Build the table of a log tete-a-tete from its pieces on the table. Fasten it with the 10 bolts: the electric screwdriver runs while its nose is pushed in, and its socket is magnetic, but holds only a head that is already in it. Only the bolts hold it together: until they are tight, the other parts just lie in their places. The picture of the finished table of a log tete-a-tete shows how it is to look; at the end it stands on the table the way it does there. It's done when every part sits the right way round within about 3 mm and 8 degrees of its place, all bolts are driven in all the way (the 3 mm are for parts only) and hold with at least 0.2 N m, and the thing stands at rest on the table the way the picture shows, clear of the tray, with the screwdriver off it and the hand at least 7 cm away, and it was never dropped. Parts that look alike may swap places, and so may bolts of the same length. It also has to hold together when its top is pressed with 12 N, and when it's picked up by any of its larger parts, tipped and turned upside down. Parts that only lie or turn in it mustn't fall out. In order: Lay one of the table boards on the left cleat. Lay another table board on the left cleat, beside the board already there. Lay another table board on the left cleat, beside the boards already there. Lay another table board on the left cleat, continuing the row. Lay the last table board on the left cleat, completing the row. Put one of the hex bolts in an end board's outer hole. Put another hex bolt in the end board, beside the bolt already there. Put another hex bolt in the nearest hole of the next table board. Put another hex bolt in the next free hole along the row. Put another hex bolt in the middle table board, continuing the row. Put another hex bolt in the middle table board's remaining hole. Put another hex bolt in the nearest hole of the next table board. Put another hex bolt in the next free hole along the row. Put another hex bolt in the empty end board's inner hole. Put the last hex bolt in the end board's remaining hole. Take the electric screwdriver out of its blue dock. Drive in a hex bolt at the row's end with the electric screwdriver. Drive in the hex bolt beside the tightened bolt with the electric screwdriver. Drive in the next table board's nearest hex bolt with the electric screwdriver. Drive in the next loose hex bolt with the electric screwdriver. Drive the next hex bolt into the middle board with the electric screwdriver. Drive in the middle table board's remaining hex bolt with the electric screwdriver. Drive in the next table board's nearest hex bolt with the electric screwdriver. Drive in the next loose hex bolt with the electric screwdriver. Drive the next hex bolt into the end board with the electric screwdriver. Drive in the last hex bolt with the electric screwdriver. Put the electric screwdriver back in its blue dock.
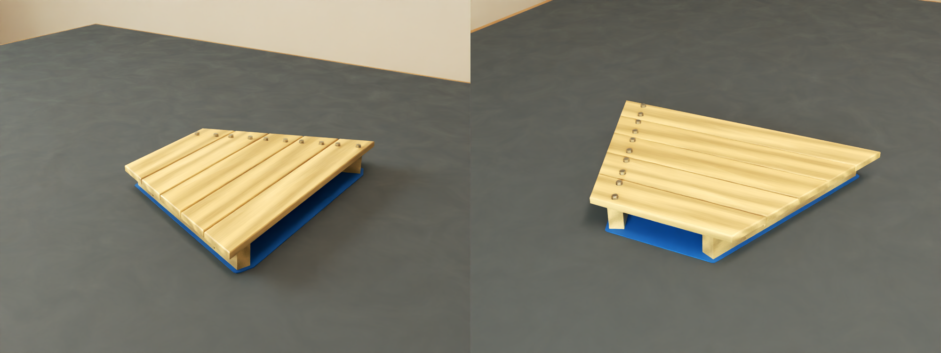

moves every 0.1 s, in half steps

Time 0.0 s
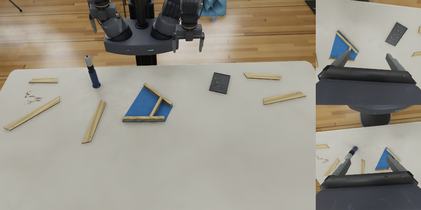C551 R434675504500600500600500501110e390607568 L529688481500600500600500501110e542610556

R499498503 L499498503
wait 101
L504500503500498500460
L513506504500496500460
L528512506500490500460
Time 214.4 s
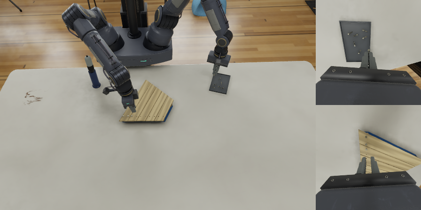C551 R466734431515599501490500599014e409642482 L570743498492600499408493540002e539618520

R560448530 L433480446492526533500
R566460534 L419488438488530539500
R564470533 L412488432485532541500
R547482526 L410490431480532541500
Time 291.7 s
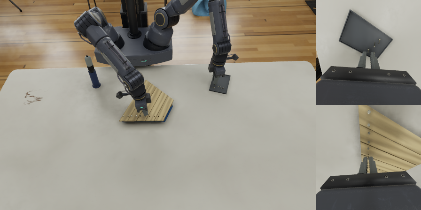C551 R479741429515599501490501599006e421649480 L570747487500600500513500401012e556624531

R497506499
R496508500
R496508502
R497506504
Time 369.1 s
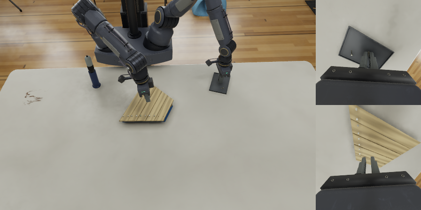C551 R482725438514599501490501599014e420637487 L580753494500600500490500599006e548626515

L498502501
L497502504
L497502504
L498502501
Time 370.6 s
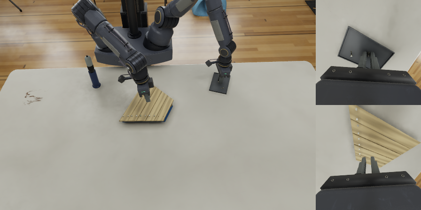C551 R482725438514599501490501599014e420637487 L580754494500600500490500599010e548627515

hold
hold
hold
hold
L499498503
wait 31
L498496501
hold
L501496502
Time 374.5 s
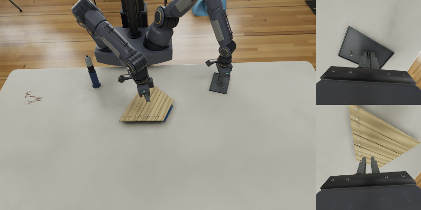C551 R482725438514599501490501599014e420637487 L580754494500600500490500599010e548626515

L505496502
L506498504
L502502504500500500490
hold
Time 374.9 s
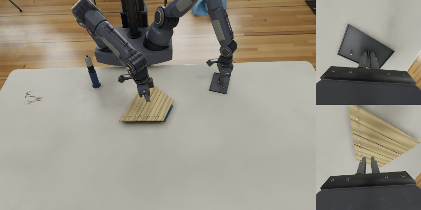C551 R482725438514599501490501599014e420637487 L581754494500600501490499599010e549627515

L498500501
hold
hold
hold
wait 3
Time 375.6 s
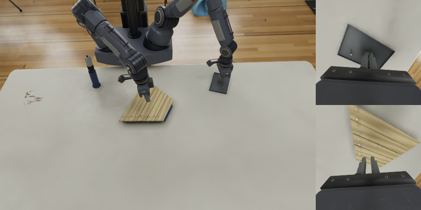C551 R482725438514599501490501599014e420637487 L581754494500600501490499599002e549627515

L496492500
L491482500
L491466500498500501500
L490454498499500503500
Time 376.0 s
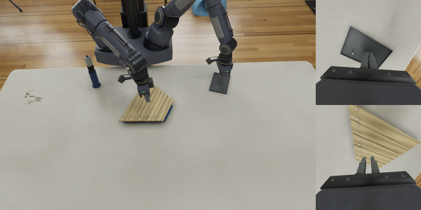C551 R482725438514599501490501599014e420637487 L580751494500600500490500599002e547624517

L476450488498500510500
L456454475498500519500
L433466460496500529500
L413478447495500538500
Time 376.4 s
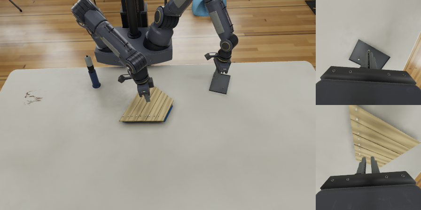C551 R482725438514599501490501599014e420637487 L568741487483599499490500599002e544620521

L401486440494500546500
L401492440492500547500
L398492439493500548500
L395490439493500548500
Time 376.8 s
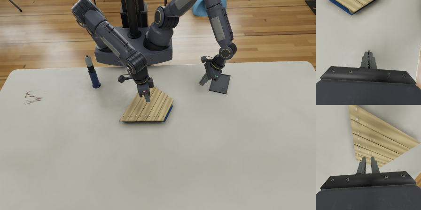C551 R482725438514599501490501599014e420637487 L550740476455589496490500599002e547625517

L396490436494500546500
L398490435494500546500
L401488436493498548500
L399488437493498548500
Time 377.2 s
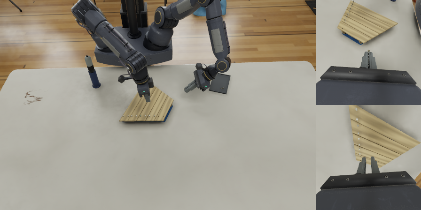C551 R482725438514599501490501599014e420637487 L525737461425565493490499599002e551633509

L401486436493498548500
L406484438492500547500
L403484437492500547500
L407484439493498544500
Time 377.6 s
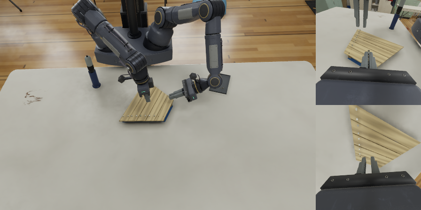C551 R482725438514599501490501599014e420637487 L507735449409540491491500600002e554646499

L408488446496498540500
L414492454496498531500
L420498466497498521500
L434502480498498510500
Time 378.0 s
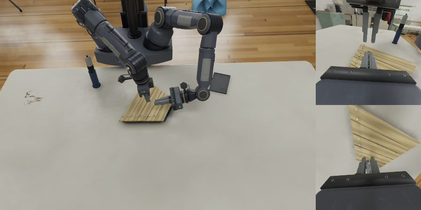C551 R482725438514599501490501599014e420637487 L489733439402517490490500599002e553659491

L451504491
L470502499500500500500
L486500503
hold
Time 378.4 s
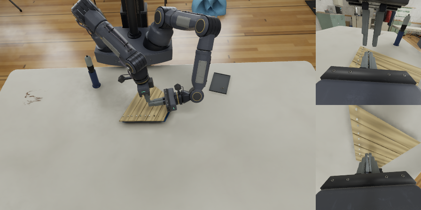C551 R482725438514599501490501599014e420637487 L481733438402515490490500599002e551661489

hold
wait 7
R499502503
R499510503
R502516504
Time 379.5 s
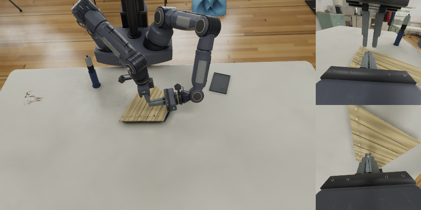C551 R482726438514599501490501599014e420637487 L481734438402515490490500599002e551660489

R504520503
R504516503
R501510502
hold
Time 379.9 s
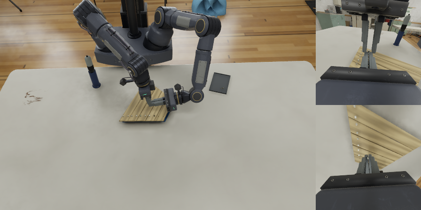C551 R483730438514599501490501599014e421639486 L481734438402515490490500599002e551660489

hold
R496498502500500500486
hold
hold
hold
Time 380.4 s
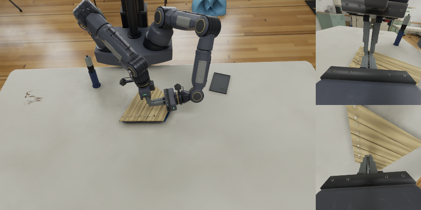C551 R483730438514599501490501599007e421639486 L481734438402515490490500599002e551660489

hold
R499500503
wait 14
L496498502500500500515
L496498502500500500508
hold
hold
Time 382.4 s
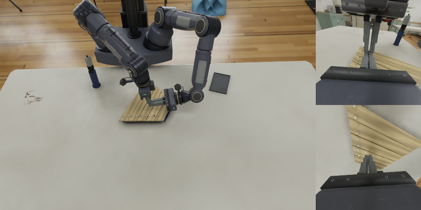C551 R483730438514599501490501599005e421639486 L481734438402515490490500599002e551661489

hold
R498498501
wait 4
L503498501
L508498503
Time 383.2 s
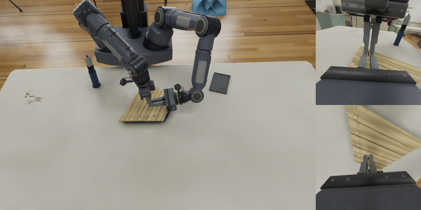C551 R483730438514599501490501599005e421639486 L482734438402515490490500599009e551661489

L520496504
L532492506497500499500
R502500499 L544492512491502496500
R506502495 L553496516483504488500
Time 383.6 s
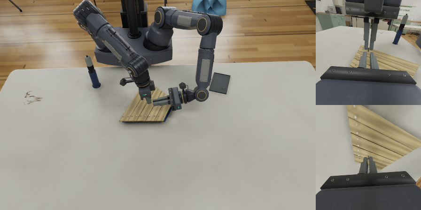C551 R483730438514599501490501599005e421640486 L489733439402516490490503599009e553659491

R518508487 L557498520470506481500
R532514475 L561502528457510472500
R540520469 L563506531447516466500
R538522470 L561506532444522463500
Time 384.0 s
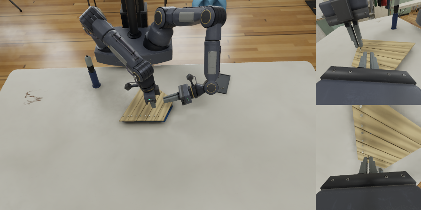C551 R490733433514599501490500599005e428647483 L502733444405531490500533594009e557653497

R530524476 L562506534442526460500
R519526484 L563506536442530460500
R507524492 L561506537444534461500
R501516497 L563506536447536462500
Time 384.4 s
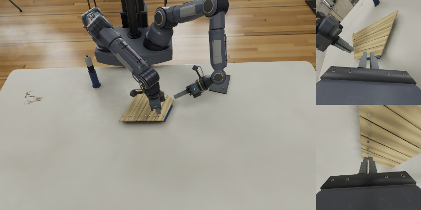C551 R494739429514599501490500599005e433655481 L516735451415552491532565569009e559644506

R498508501 L562504534450540463500
L562504534452544462500
L562504534454546463500
L564504537456548462500
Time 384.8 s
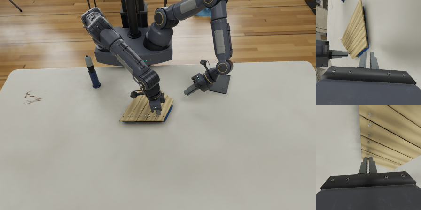C551 R494740429514599501490501599005e433655480 L530737458429570493566570527009e559637513

L565502537459552463500
L564502535463554463500
L564504535466556463500
L566504534470558463500
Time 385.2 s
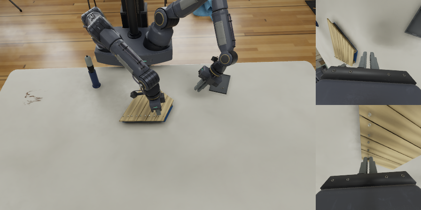C551 R494740429514599501490501599005e433655480 L544738465447585495584551478009e558631520

L566504534473560464500
L565502537476562465500
L561502537481562467500
L564500535483566466500
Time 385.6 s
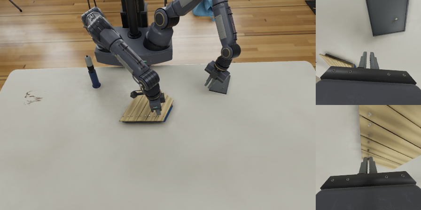C551 R494740429514599501490501599005e433655480 L559739472468595498572523435009e558628525

L564500535487566466500
L564500535492564466500
L558504531494560470500
L549514527497550477500
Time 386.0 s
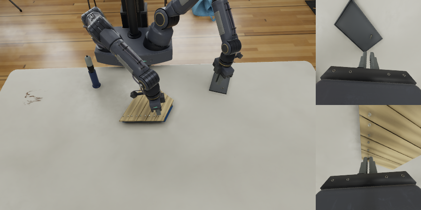C551 R494740429514599501490501599005e433655480 L572739477488599499541504409009e556625529

L539524520500538482500
L523532511501524488500
L509532504501512493500
L501522502
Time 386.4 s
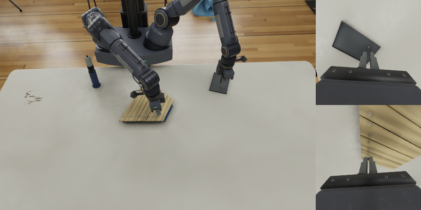C551 R494740429514599501490501599005e433655480 L579746480500600501517501401009e559628527

L498510501
L498502501
hold
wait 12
R499500503
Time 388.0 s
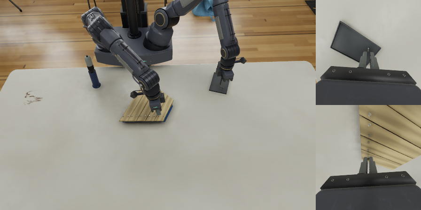C551 R494740429514599501490501599005e433655480 L579747480500600501517501401009e559628527

R499504503
R501508502
R500510500
R498508501
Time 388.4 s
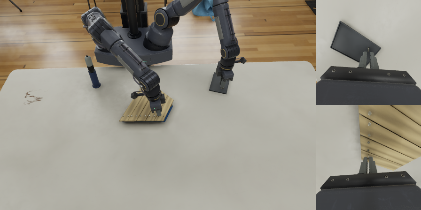C551 R495742429514599501490501599005e434656480 L579747480500600501517501401009e559628527

R496506502
hold
R498502501
hold
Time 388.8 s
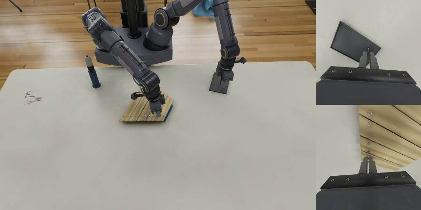C551 R495743429514599501490501599005e434657480 L579747480500600501517501401009e559628527

R499502503
hold
R499502503
R498502501
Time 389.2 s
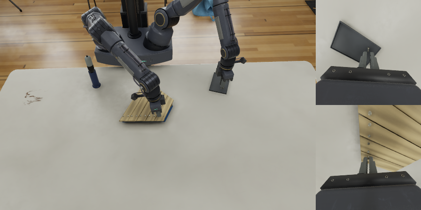C551 R495744429514599501490501599005e434657480 L579748480500600501517501401009e559628527

R498502501
R498502501
R498502501
R498502501
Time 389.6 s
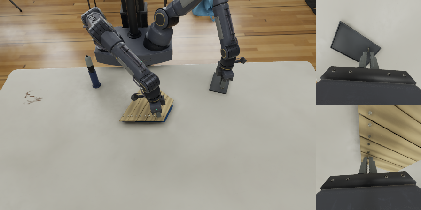C551 R495745429514599501490501599005e434658480 L579747480500600501517501401009e559628527

hold
hold
hold
hold
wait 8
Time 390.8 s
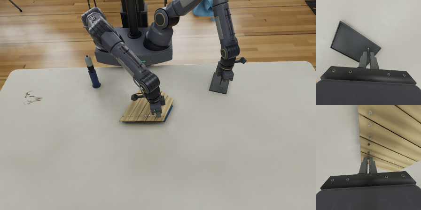C551 R495745429514599501490501599005e434658480 L579747480500600501517501401009e559628527

hold
hold
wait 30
L499504503
L499508503
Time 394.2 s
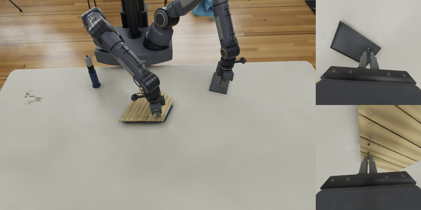C551 R495745429514599501490501599005e434658480 L579748480500600501517501401009e559629526

L497510504
L497510504
L496510502
L498510501
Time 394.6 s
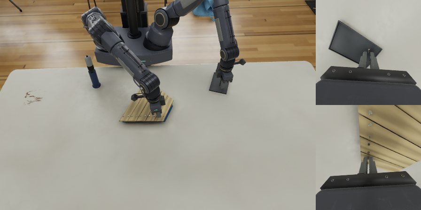C551 R495745429514599501490501599005e434658480 L579751481500600501517501401009e560630525

L498508501
L499508503
L498508501
L498506501
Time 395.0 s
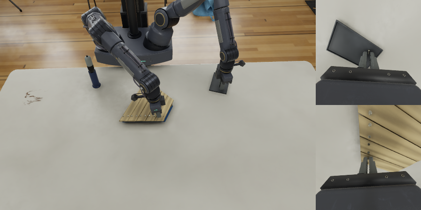C551 R495745429514599501490501599005e434658480 L579753481500600501517501401009e561631524

L498504501
L499502503
L499502503
L499502503
